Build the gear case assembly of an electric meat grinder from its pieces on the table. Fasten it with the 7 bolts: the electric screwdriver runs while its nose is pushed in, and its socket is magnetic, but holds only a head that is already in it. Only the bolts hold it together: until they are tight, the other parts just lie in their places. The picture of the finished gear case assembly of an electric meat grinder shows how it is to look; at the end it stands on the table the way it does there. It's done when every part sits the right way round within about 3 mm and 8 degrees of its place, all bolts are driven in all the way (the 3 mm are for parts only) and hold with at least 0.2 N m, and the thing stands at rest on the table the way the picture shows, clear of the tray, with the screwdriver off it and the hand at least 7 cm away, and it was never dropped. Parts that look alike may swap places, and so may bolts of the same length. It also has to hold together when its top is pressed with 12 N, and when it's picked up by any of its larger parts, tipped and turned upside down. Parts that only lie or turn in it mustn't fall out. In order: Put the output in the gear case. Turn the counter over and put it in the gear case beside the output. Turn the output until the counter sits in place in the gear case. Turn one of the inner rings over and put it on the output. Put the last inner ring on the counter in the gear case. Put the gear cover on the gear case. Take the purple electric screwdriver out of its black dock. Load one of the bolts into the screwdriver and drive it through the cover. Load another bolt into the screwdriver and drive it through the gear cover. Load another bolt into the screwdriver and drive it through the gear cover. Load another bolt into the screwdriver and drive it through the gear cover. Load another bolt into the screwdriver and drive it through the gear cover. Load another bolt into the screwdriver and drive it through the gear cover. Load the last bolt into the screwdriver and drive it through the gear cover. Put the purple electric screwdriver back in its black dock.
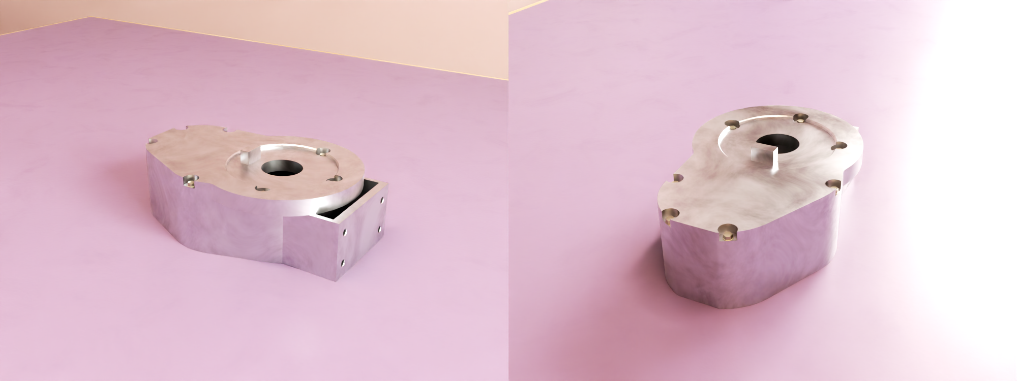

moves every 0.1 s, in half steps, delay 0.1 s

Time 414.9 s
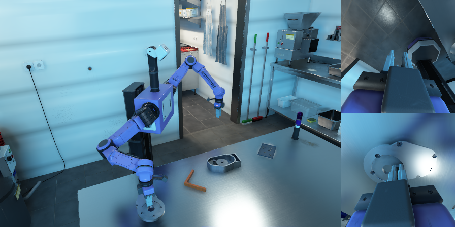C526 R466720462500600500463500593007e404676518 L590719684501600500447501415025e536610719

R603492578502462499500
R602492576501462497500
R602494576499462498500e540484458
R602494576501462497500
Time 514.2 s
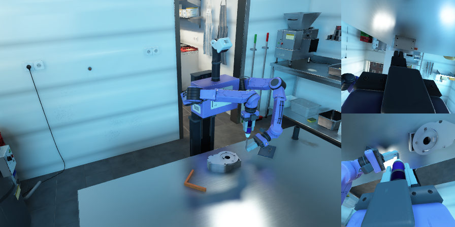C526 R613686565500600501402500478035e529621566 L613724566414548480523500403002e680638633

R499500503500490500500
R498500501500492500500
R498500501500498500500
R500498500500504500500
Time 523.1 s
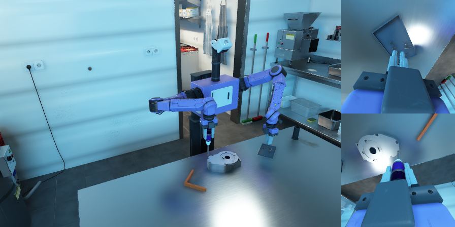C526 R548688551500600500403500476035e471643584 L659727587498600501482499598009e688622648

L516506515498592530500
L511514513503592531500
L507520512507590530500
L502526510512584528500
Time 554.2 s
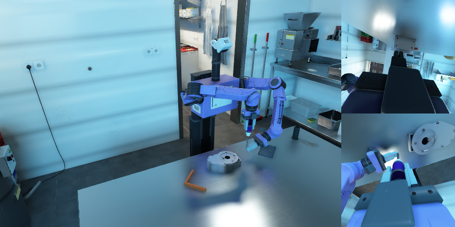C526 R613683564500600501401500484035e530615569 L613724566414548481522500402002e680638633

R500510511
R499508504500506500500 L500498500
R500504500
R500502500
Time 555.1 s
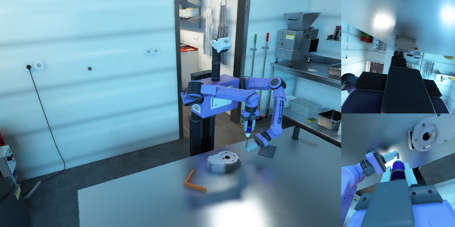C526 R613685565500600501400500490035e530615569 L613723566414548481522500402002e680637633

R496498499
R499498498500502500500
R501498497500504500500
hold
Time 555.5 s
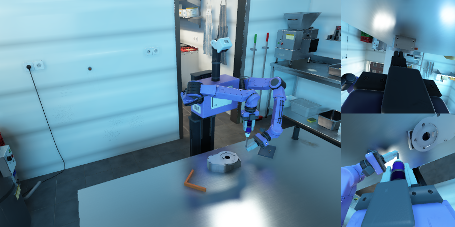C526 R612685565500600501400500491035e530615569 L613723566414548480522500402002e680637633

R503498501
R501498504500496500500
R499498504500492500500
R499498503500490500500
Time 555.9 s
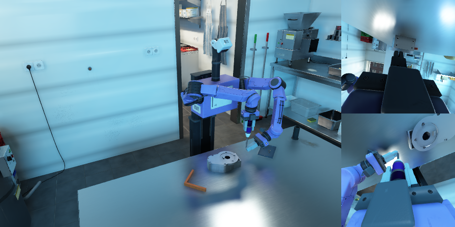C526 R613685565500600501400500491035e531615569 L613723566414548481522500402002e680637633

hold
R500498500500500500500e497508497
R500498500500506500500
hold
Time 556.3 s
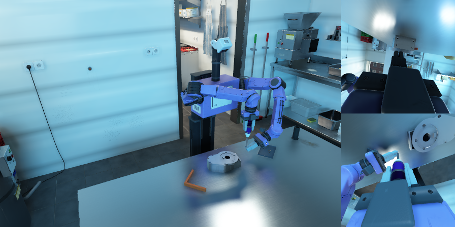C526 R613686565500600500401500488035e530616569 L613723566414548481522500402002e680638633

hold
hold
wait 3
R501498502500498500500
R501498502500492500500
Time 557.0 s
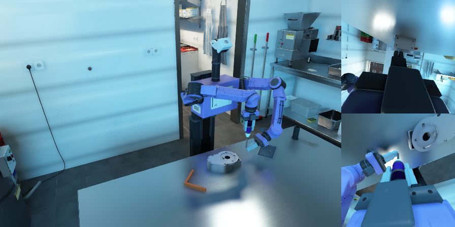C526 R613686565500600501401500490035e530616569 L613723566414548481522500402002e680638633

R501498502500488500500
R498498501500484500500
R498498501501484497500
hold
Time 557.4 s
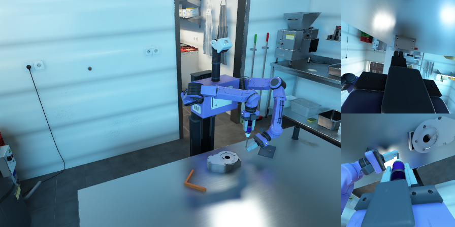C526 R613686565500600501402500482035e530616568 L613723566414548481522500402002e680638633

R500498500500496500500
hold
hold
hold
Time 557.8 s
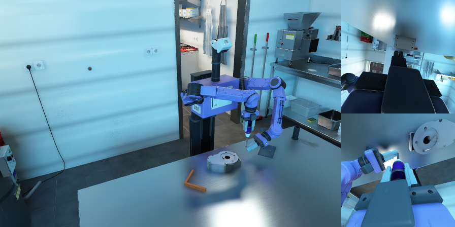C526 R613686565500600501402500480035e530617568 L613723566414548480522500402002e680638633

hold
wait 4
R498500501
hold
hold
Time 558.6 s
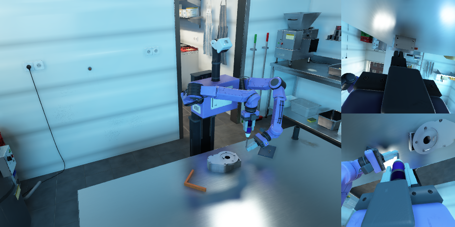C526 R613686565500600501402500480035e530617568 L613723566414548481522500402002e680638633

hold
hold
hold
R500496500
hold
R500494500
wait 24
R498498501
R498500501
L498502501500500500515
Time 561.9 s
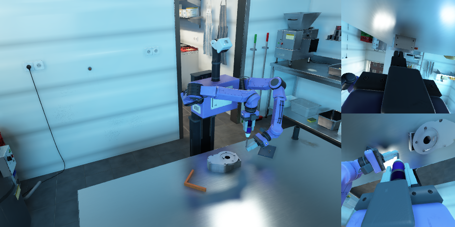C526 R613686565500600501402500480035e530617568 L613723566414548480522500403002e680638633

L498502501500500500506
hold
R501498502
L501498502
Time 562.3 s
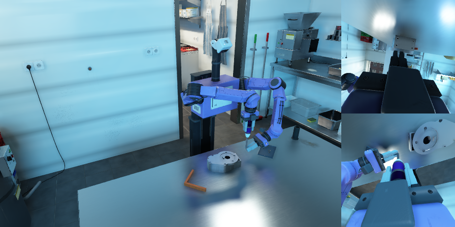C526 R613686565500600501402500480035e530617568 L613724566414548480522500403005e680638633

L507498502
L515498505500500500504
L529500509501506497500
L542500517500516494500
R497494499 L547502523499534485500
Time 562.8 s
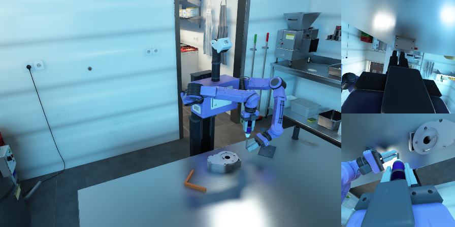C526 R613686565500600501402500480035e530617568 L616724567414548482520500402009e681637634

R492492496 L548504532499552479500
R476488485 L543506537500570470500
R456488471e456506495 L542506540496582465500
R431492457 L542506540493588464500
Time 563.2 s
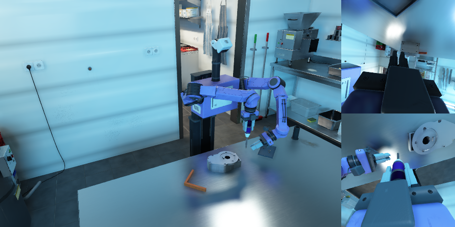C526 R611685564500600500402500480035e526617568 L624724572420559508489498401009e674635629

R414498444 L542506540489590464500
R414504444e420522497 L546506539483592466500
R425508453 L547504536478592468500
R448512468 L548504533475592473500
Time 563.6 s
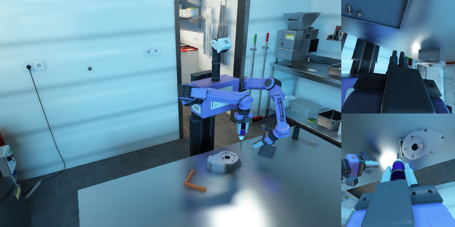C526 R597685555500600501402501480035e513620567 L632725579446575538440498420009e664633625

R467512480 L547504530472592476500
L546504528469592479500
R495502498 L545502524467592484500
L544502522464592490500
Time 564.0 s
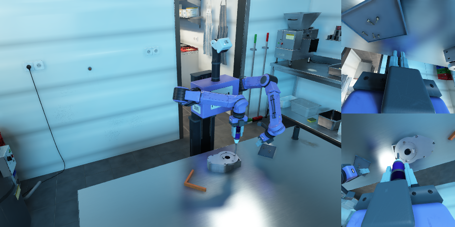C526 R591687551500600501402500480035e510622567 L640726584481588544407498463009e659624626

L542500521464592494500
L539500520464592500500e524444542
R500496500 L536498517463590505500
L533500516464590511500
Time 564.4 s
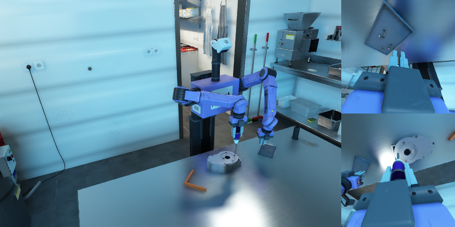C526 R591687551500600501402500480035e509621567 L647727588503596527401499517009e662614632

L531502516465590515500
L528500518469590520500e587494568
L524498519472590523500
L522498520475590526500
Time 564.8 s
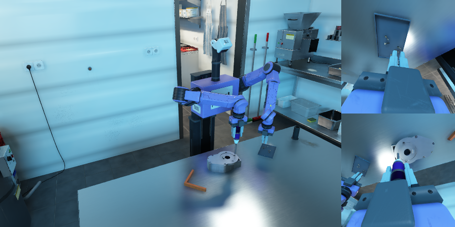C526 R591687551500600501402500480035e509621567 L653727591502600505424499565009e675612644

L523498522479590529500
L523500523482590532500
L522502524487590535500
L516508522492590537500e575596560
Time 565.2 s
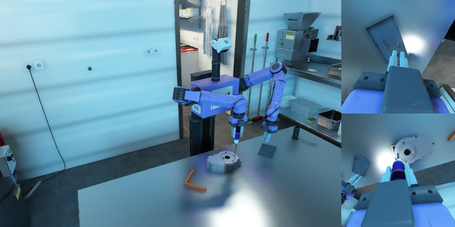C526 R591687551500600501402500480035e509621567 L657727594484599496469499595009e694622658

L509516520497588537500
L502524516502584535500
L498526513503578533500
L497522510505564526500
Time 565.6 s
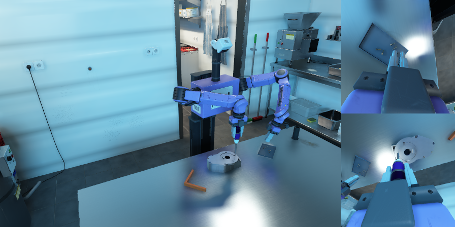C526 R591687551500600500402500480035e509621567 L659730597464593508520499598009e700637660

L498516507504546518500
L498510505502526510500
hold
hold
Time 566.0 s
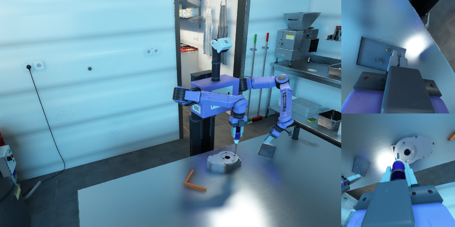C526 R591687551500600501402500480035e509621567 L658732598459589520545500589009e699641657

hold
hold
hold
hold
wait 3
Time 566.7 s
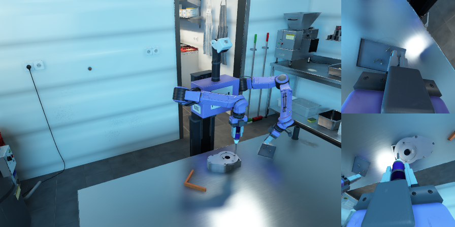C526 R591687551500600501402500480035e509621567 L658733598459589520545501589009e699641657

hold
hold
hold
hold
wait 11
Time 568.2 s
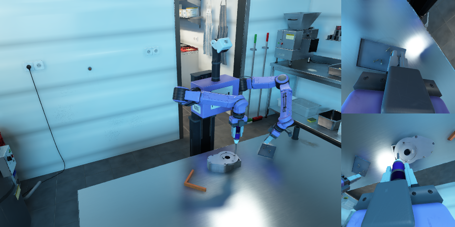C526 R591687551500600501402500480035e509621567 L658733598459589520545501589009e699641657

hold
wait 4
R499500504 L500504500
R499502509 L499510498
R498506511 L500520500
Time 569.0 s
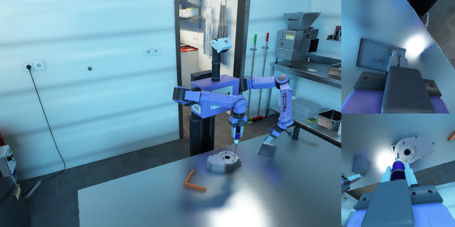C526 R591687551500600501402500480035e509621567 L658733598459589520545501589009e699642656

R498512513 L500528500
R498514511 L499532503
R499512509 L499528503
R499508504 L500520500500500500500
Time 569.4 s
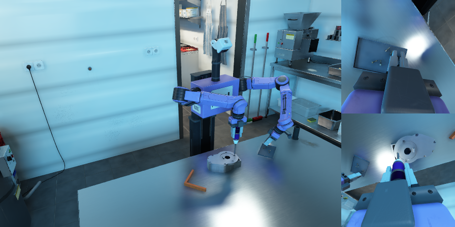C526 R591690553500600500402500480035e509622567 L658738598459589521546501589009e699644655

R501504502 L500512500
hold
R503500501 L499502503500500500503
R501498504 L499502503500500500503
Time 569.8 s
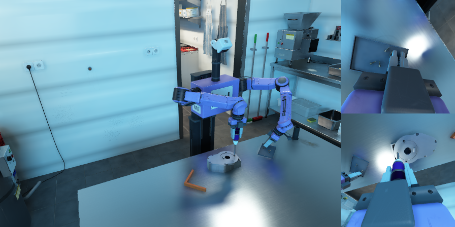C526 R591691554500600501402500480035e509622567 L658740598458589521546501589011e699645654

R499498504 L499502503500500500488
R497498503
R496500499
hold
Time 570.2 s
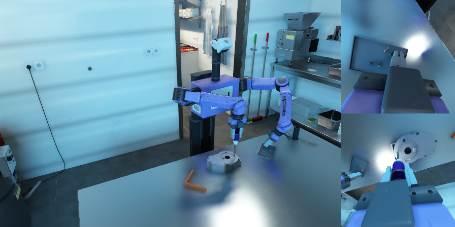C526 R591691554500600500402500480035e509622567 L658740598459589521546500589002e699645654

R502500495
R506498498
Re505506496
R503500503
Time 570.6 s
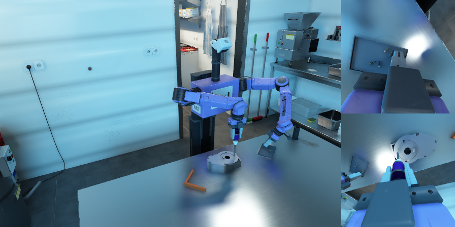C526 R591691554500600501402500480035e510622567 L658740598459589521546500589002e699645654

R499498504
R497500503
R498500501
R499500498
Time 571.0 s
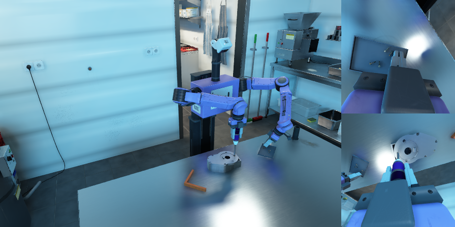C526 R591691554500600500402500480035e509623567 L658740598459589521546500589002e699645654

R499500498
hold
hold
L500502500
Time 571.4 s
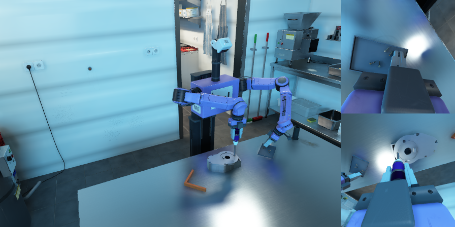C526 R591692554500600500402500480035e509623567 L658740598459589521546500589002e699645654

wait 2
R500502500
R500508500
R500512500
R500512500
R500510500
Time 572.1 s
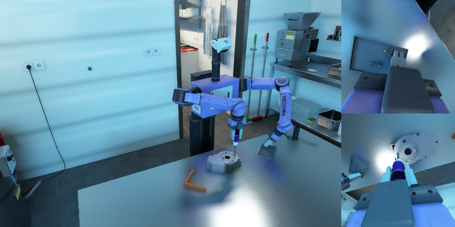C526 R591693554500600501402500480035e509624566 L658740598459589521546500589002e699645654

R500512500
R500510500
hold
hold
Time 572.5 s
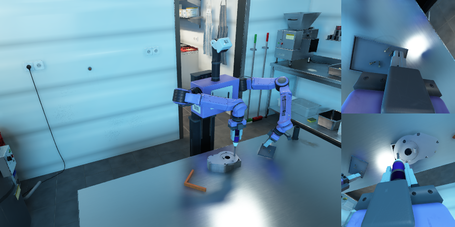C526 R591694554500600500402500480035e509624566 L658740598459589521546501589002e699645654

hold
hold
R500504500
hold
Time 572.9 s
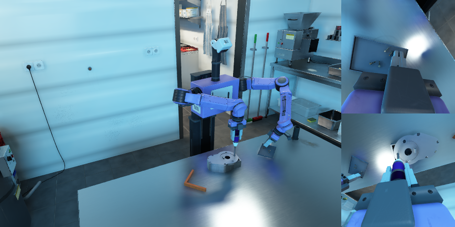C526 R591694554500600500402500480035e509624566 L658740598459589521546501589002e699645654

Re528422537
R500506500
hold
R500508500
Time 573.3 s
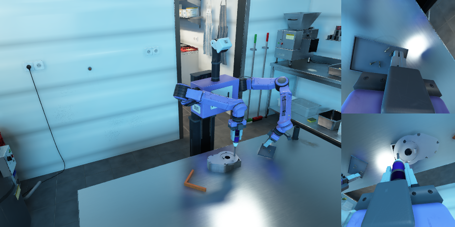C526 R591694554500600500402500480035e513614571 L658740598459589521546501589002e699645654

hold
R499508498 L499496498
L499490498
L499476496500496500500
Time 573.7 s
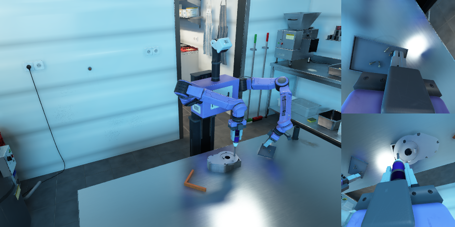C526 R591695554500600500402500480035e513614571 L658739598459589521546500589002e699644654

R500508500 L498466494499490496500e505484515
L493462488498474490500
L487466481496456484500
L480476475496436478500
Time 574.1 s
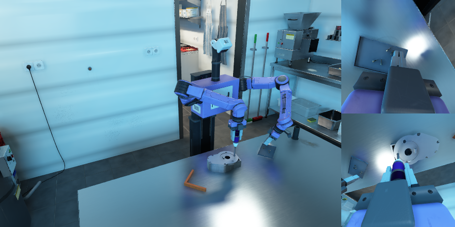C526 R591695554500600500402500480035e513614571 L657734597460590516537500593002e699640657

L478486468496422472500
R497508499 L477492466499414468500
L477494466501412468500
L478494468505410468500e420412438
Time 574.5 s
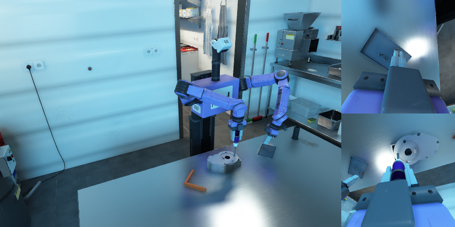C526 R591695554500600500402500480035e513614571 L653731592472596499492499600002e694628654

L478494470511408466500
R500508500 L477492472516408469500
L476492475519408472500e382448428
L475492477523408475500
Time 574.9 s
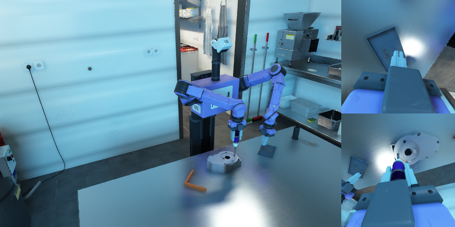C526 R591695554500600500402500480035e513614571 L649730587493600496441499581002e675614641

R500508500 L472492481526408478500
L470492481530410483500
L468492482531410486500
L464492483533410492500e450532456
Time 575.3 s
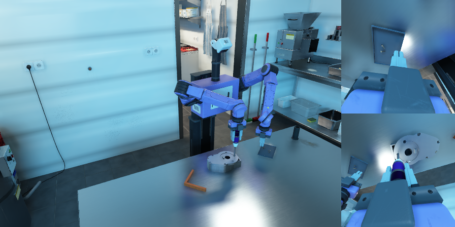C526 R591695554500600500402500480035e513614571 L644729584504599512408499538002e659614631

R500508500 L462490482533410497500
L459490481534410500500
R500508500 L458490479534410505500
L456490478533408509500
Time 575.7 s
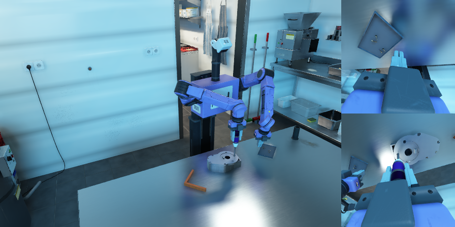C526 R591695554500600500402500480035e513614571 L637727581494595531401499485002e653621625

L454490474531408514500
L456488471528408519500
L457488469525410523500
R500508500 L456490467522410526500
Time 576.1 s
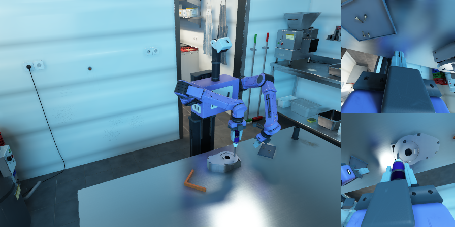C526 R591695554500600500402500480035e513614571 L629725576467586538424499435002e656628623

L452492468519410529500e555516516
L450494469514408531500
L451496471510408535500
L456498471506412534500
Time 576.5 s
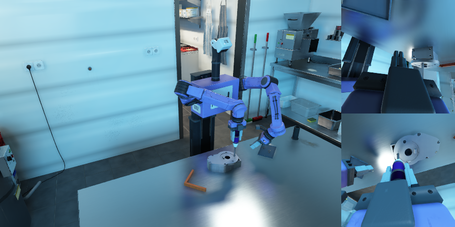C526 R591696554500600500402500480035e513614570 L621723571437575520468499405002e665630626

R499508498 L461500476503418531500
L470500481500434523500
L478502487500452517500
L488502491499472509500
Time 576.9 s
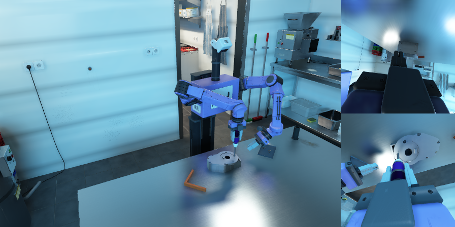C526 R591696554500600500402500480035e513614570 L615723567422562489513500401002e674631631

L494502494499486504500
hold
R500508500
L500500500
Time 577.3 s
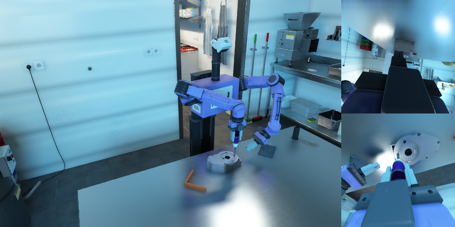C526 R591696554500600500402500480035e513614570 L614723566422560482522500403002e676631632

hold
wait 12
R499506498
R499502498
R500496500
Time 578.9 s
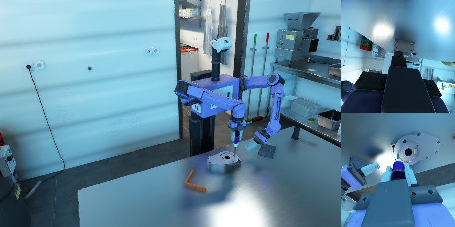C526 R591696554500600500402500480035e513614570 L614723566422560482522500402002e676631632

R500488500
R503476501
R504464501
R515450507e506486511
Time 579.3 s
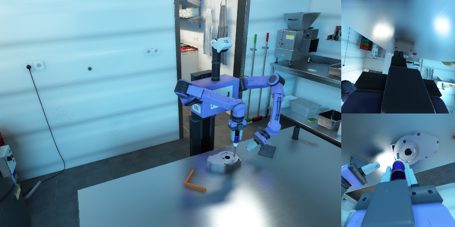C526 R591694553500600501402500480035e513612571 L614724565422560482522500402002e676631632

R531452514500498500500
R551458524
R573466531
R581474536500498500500e573484507
